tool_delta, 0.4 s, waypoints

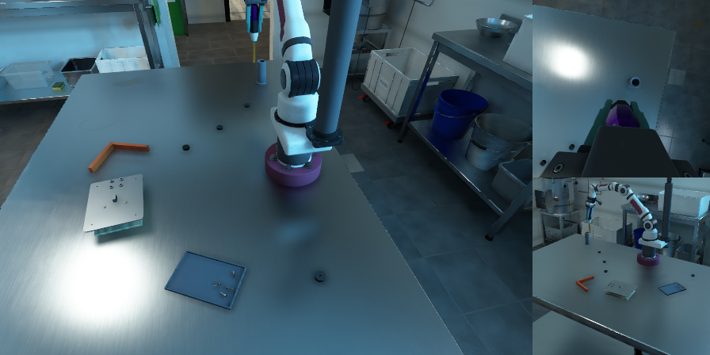R -47 341 1206, -8 97 21, 96 2 29, 33. Camera 588, 0 68 73, 100 0 0

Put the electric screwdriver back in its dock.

R549544518498505499491
